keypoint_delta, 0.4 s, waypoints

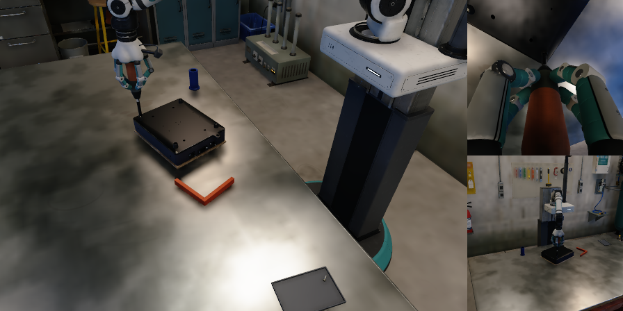R -313 564 1016, -2 100 -1, -94 -2 -35, 30, tips 0 -24 145, 22 -7 146, 13 18 146, -13 18 146, -22 -7 146. Base. Camera 773, 2 65 76, 100 -2 0

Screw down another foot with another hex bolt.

R499502501486500495514501505t501524486i472507482m483477483r518474480l530507481 B500500500
